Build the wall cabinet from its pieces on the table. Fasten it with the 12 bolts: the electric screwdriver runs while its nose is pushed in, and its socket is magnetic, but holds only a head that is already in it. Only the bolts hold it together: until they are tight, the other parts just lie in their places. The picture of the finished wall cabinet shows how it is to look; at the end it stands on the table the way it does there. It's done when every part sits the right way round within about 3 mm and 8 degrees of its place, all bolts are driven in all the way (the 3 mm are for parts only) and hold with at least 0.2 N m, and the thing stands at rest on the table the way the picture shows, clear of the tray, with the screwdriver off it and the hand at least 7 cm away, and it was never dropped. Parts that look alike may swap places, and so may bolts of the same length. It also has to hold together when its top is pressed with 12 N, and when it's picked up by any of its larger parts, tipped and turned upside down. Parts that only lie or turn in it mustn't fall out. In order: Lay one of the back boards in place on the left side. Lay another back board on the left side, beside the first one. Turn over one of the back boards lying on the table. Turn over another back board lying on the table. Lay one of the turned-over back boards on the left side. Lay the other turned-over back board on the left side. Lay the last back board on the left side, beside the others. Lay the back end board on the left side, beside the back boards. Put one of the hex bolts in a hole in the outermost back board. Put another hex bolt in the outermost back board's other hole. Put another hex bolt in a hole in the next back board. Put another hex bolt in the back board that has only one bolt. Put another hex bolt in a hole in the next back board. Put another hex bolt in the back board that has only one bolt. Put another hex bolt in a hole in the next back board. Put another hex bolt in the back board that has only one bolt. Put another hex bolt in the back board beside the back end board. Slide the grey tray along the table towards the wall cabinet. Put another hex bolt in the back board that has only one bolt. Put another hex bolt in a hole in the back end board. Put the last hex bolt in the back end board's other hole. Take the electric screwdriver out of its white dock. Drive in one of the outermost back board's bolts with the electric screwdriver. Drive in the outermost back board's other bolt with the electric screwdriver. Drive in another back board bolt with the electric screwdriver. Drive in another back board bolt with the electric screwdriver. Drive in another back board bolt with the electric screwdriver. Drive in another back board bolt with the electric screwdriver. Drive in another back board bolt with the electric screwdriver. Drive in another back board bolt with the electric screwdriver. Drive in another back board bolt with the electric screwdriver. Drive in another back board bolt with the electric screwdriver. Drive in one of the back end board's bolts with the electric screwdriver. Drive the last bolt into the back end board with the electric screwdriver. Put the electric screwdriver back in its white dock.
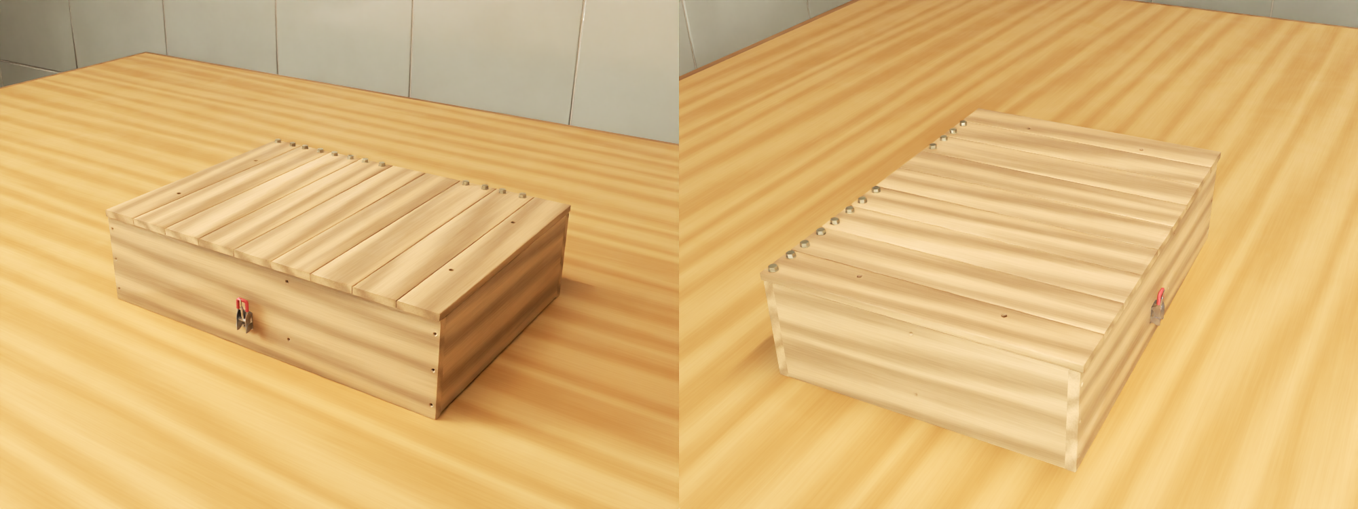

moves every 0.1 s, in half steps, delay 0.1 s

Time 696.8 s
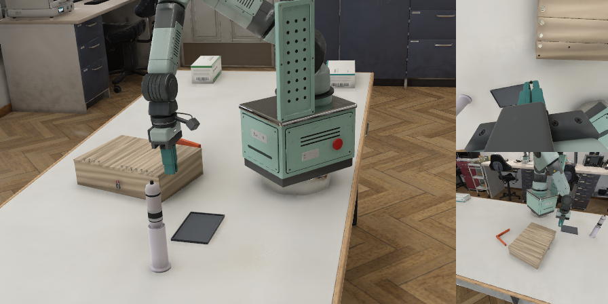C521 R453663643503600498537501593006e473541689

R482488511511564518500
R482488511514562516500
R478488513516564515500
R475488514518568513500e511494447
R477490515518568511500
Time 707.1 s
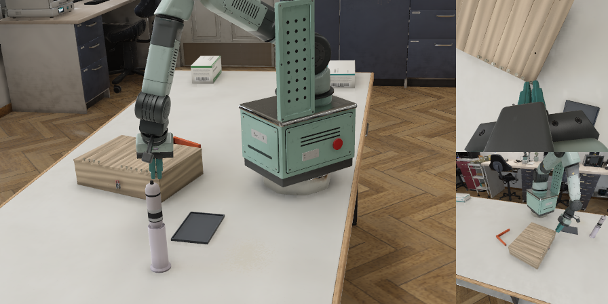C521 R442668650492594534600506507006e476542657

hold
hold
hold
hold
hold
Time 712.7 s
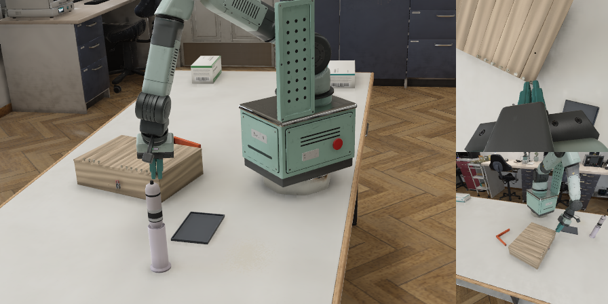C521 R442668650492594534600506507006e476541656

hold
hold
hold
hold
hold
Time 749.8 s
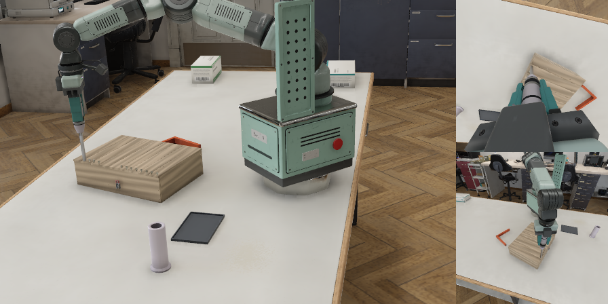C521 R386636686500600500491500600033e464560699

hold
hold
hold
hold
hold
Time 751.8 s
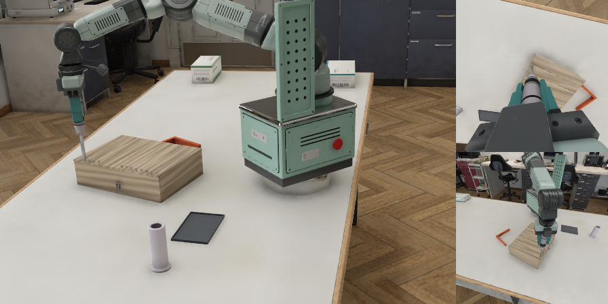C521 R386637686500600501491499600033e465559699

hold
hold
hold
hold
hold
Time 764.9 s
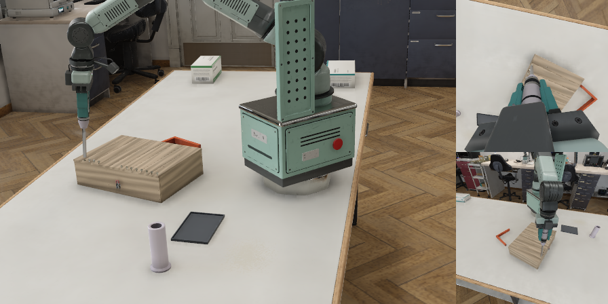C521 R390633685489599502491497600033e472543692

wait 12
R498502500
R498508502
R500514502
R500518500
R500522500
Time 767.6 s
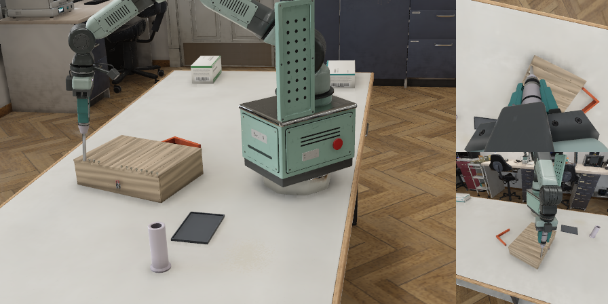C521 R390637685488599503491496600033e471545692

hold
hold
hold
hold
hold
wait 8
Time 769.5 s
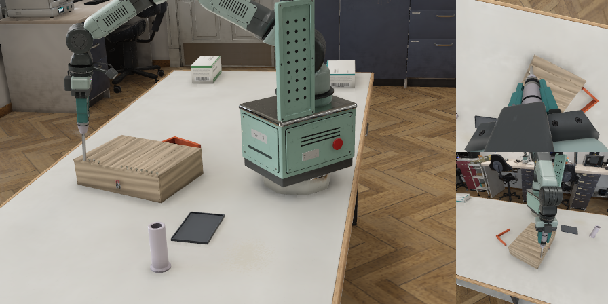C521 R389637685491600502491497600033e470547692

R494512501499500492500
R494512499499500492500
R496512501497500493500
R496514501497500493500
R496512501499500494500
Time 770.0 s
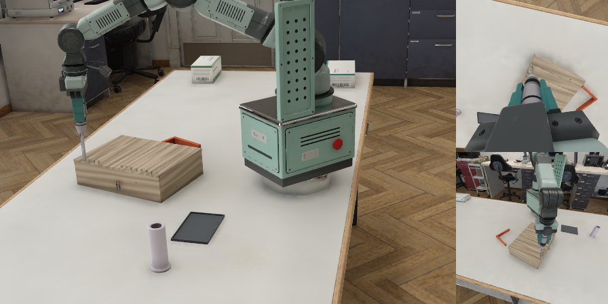C521 R387637685496600501491498600033e466552692

R498512500
R500512500498500498500
hold
hold
hold
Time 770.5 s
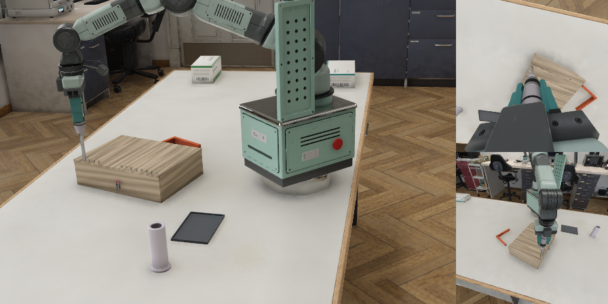C521 R386637686500600500491500600033e465555691

hold
hold
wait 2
Re498504489
hold
hold
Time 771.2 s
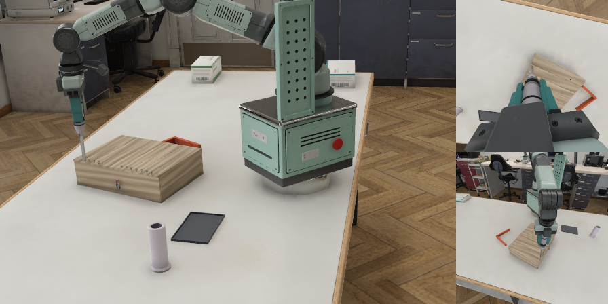C521 R386637686500600500491500600033e465555690

hold
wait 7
R502500500
R502476500
R509466497
R520476491
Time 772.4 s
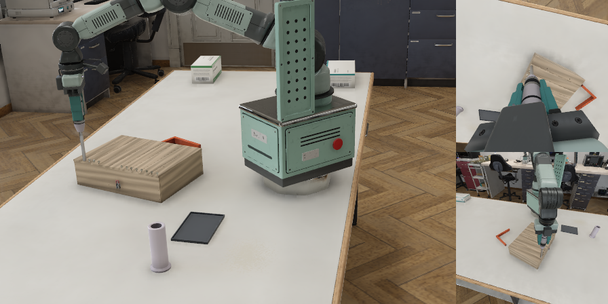C521 R386635686500600500491500600033e465554690

R524494488
R516506490
R505506497
R500504500
hold
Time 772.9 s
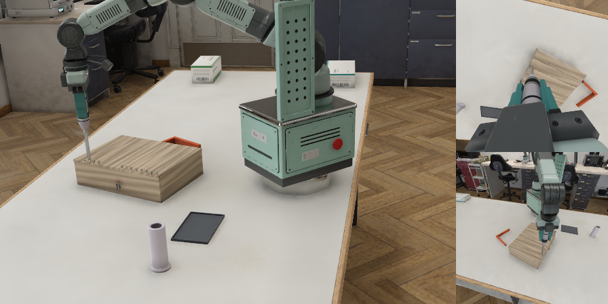C521 R390633684500600500491500600033e468549690

hold
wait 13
R500500498
R500504498
R500508498
R500512500
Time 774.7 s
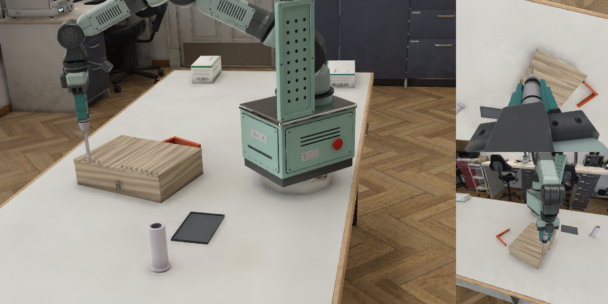C521 R390634683500600500491500600033e468550689

R500518500
hold
hold
hold
R502510500
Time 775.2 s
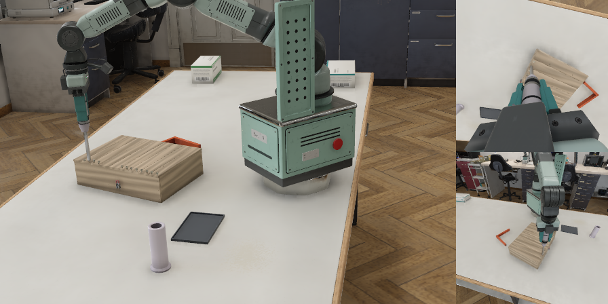C521 R390635683500600500491500600033e467550689

hold
hold
R500510500
hold
hold
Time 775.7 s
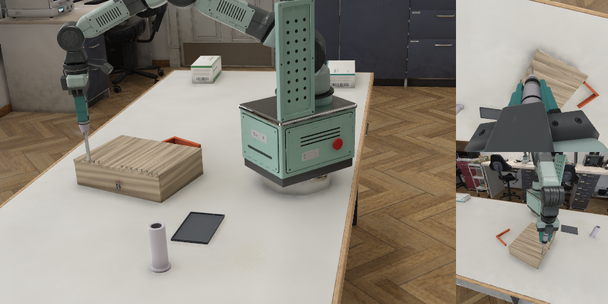C521 R390635683500600500491500600033e467550689

R502510498
hold
hold
hold
hold
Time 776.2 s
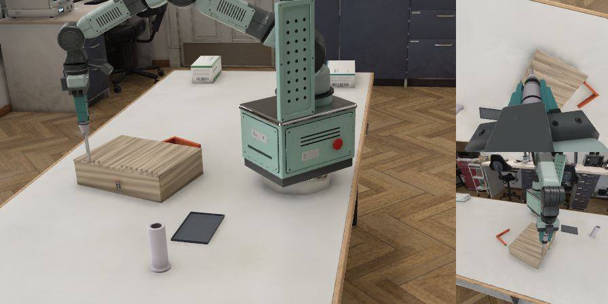C521 R390636683500600501491499600033e467550689

hold
R500510500
hold
R502512500
hold
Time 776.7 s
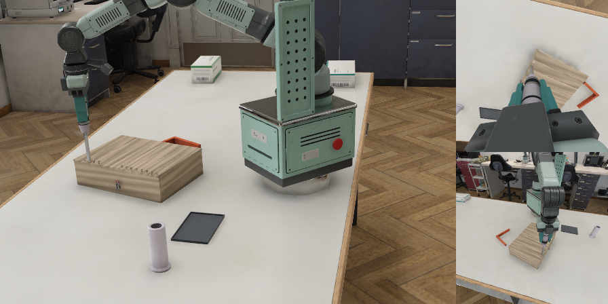C521 R390636683500600500491500600033e467551689

hold
hold
hold
hold
R500512500
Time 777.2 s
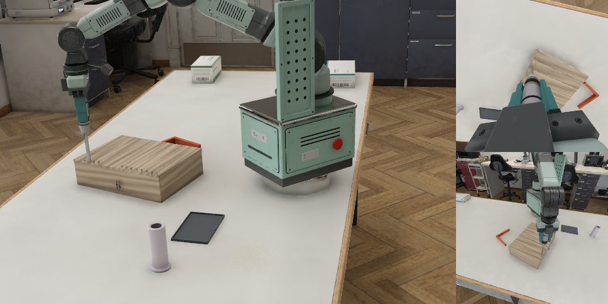C521 R390636683500600500491500600033e467550689

hold
hold
hold
hold
hold
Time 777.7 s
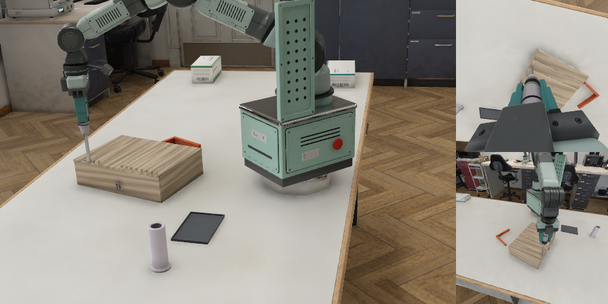C521 R390636683500600500491500600033e467551689

hold
hold
R502512500
hold
hold
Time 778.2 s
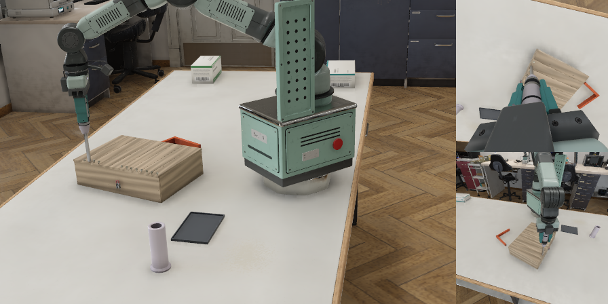C521 R390636683500600500491500600033e467551689

hold
hold
hold
hold
hold
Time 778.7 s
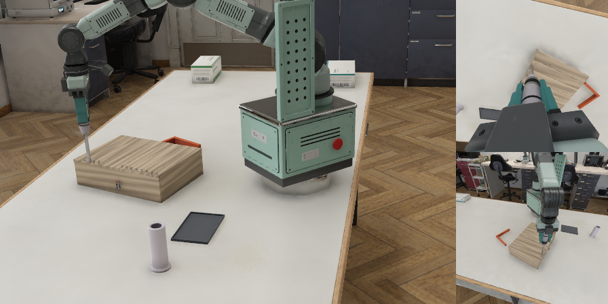C521 R390636683500600500491500600033e467551690

hold
hold
hold
Re498502489
hold
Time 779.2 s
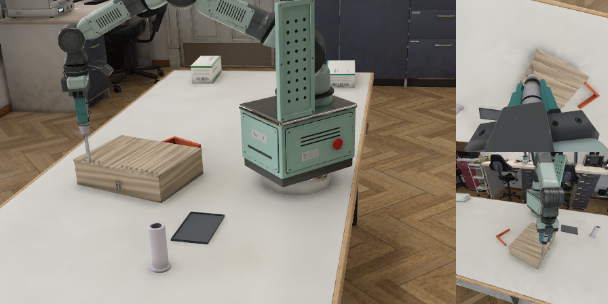C521 R390637684500600500491500600033e467551690

R500510498
hold
hold
R502512498
hold
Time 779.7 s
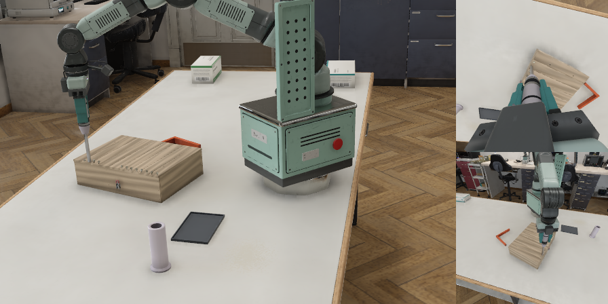C521 R390637683500600500490500600033e467551688

hold
hold
hold
hold
hold
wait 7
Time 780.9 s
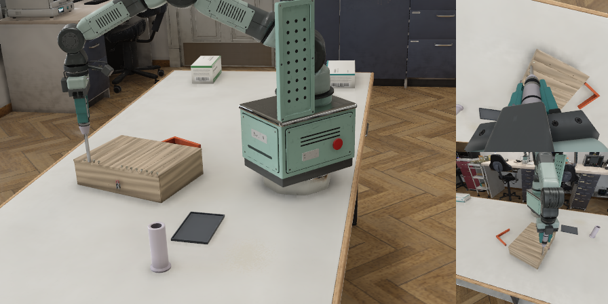C521 R390637683500600500491500600033e467550688

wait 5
R500504500
R502482500
R507466497
R516474488
R521492483
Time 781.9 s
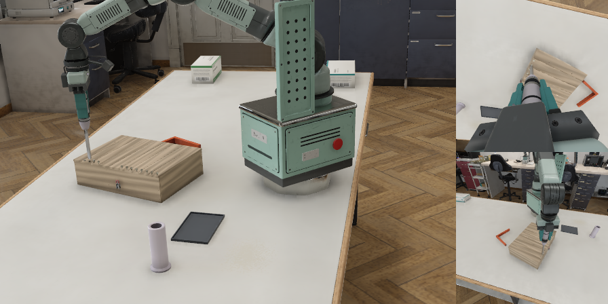C521 R391633683500600500491500600033e468548688

R516504488
R505506497
hold
R500500500
hold
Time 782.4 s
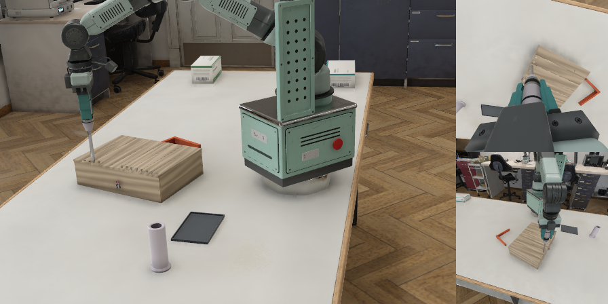C521 R394634681500600500491500600033e470546687

hold
hold
hold
hold
hold
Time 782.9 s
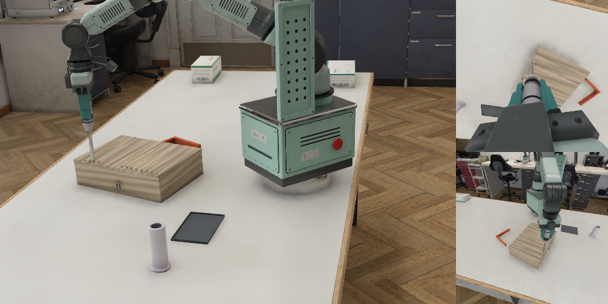C521 R394633681500600500491500600033e470546687

hold
hold
hold
hold
hold
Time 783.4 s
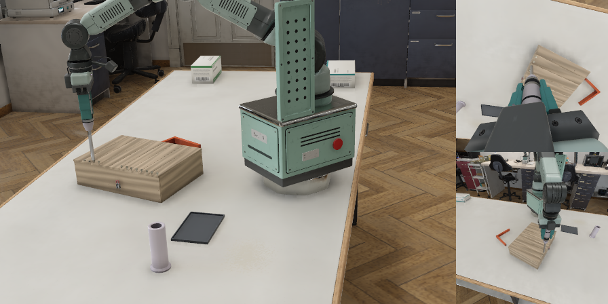C521 R394633681500600500491500600033e470546687

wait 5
R500500500
R502504500
R502510500
R500514500
R500518500
hold
R500512498500500500500
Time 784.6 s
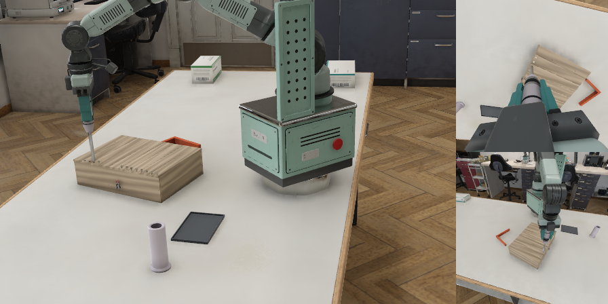C521 R394635681500600500491500600033e469546687

R500512500
hold
R502510500
R502512500
hold
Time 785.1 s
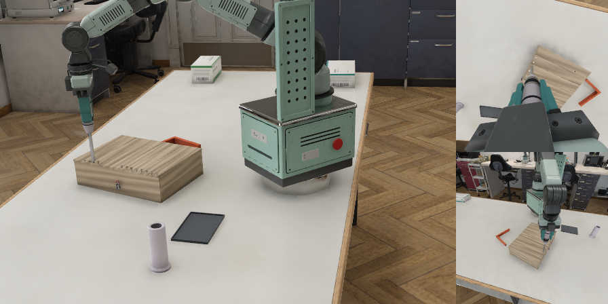C521 R394635681500600501491499600032e469546687

hold
hold
hold
hold
hold
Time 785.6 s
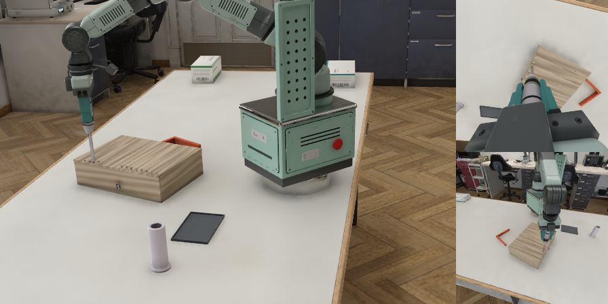C521 R394636681500600501491499600032e469546687

hold
hold
hold
hold
hold
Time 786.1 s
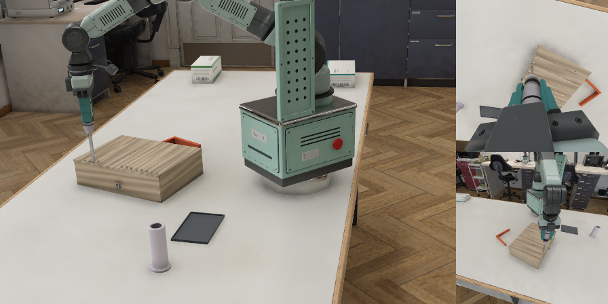C521 R394636681500600501491499600032e469546687

hold
hold
hold
hold
hold
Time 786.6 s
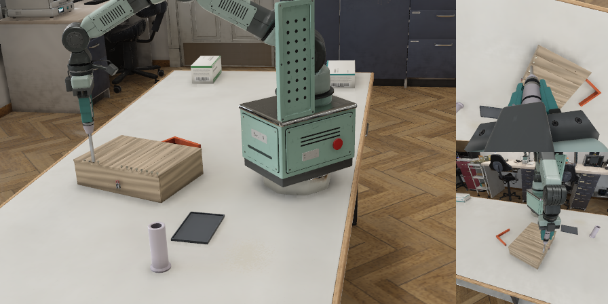C521 R394636681500600501491499600032e469546687

hold
hold
hold
hold
R502510500
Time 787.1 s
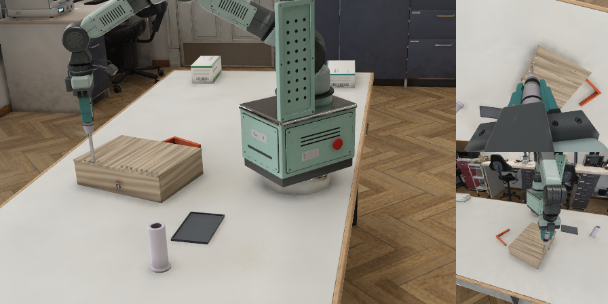C521 R394636681500600501491499600032e469546687

R502512500
hold
hold
R500512500
hold
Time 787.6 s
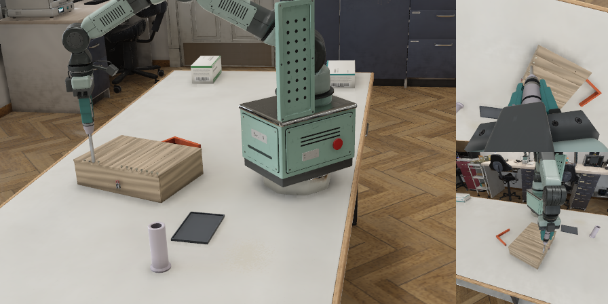C521 R394636681500600501491499600032e469546687

hold
hold
R502512500
hold
R502512500
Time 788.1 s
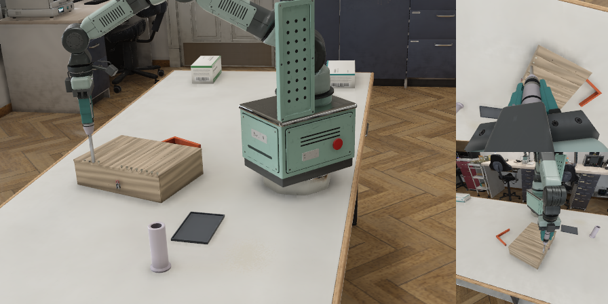C521 R394636681500600501491499600032e469547687

hold
hold
R502512500
hold
hold
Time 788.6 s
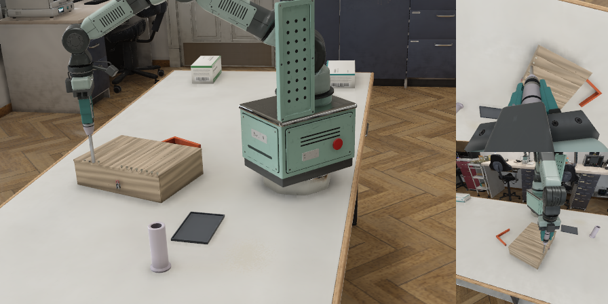C521 R394637681500600501491499600032e469547687

R502514500
hold
R502512498
hold
hold
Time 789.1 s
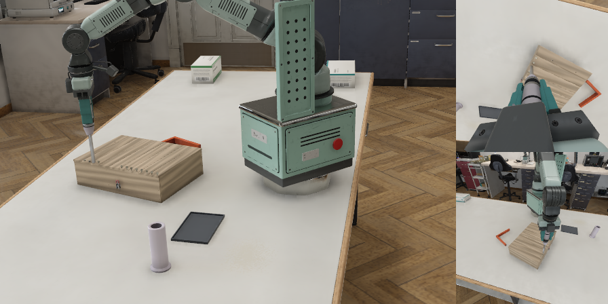C521 R394637681500600501490499600032e469547687

hold
hold
hold
hold
hold
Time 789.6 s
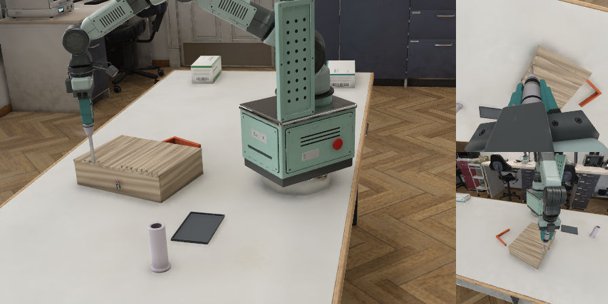C521 R394637681500600501491499600032e469547687

hold
hold
hold
hold
hold
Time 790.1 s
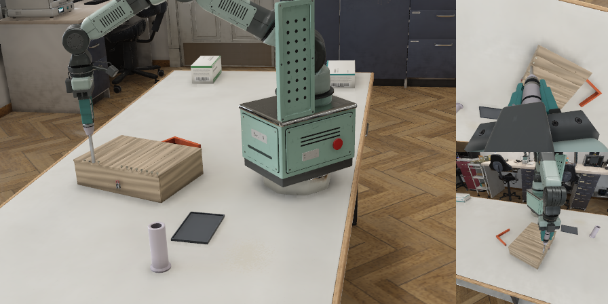C521 R394637681500600501491499600032e469547687

hold
hold
hold
hold
hold
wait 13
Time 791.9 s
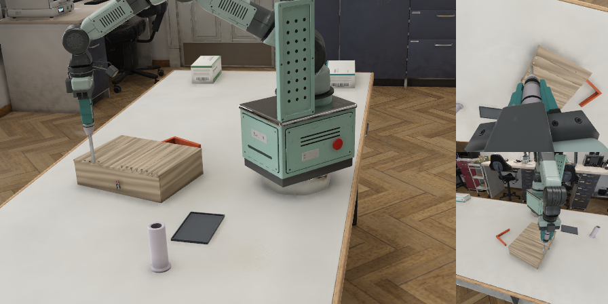C521 R394637681500600501491499600032e469547687

hold
hold
hold
hold
hold
